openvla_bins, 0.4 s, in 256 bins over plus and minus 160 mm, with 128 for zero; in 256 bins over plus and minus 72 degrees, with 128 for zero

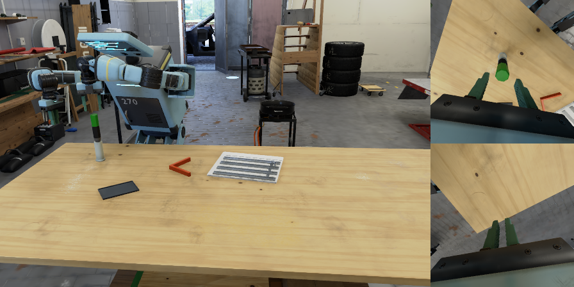R -807 -109 1753, 2 94 35, -37 33 -87, 14. L -583 -169 1657, 1 93 36, 97 -11 24, 55. Base. Camera 681, -2 -94 -35

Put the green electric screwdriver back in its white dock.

done
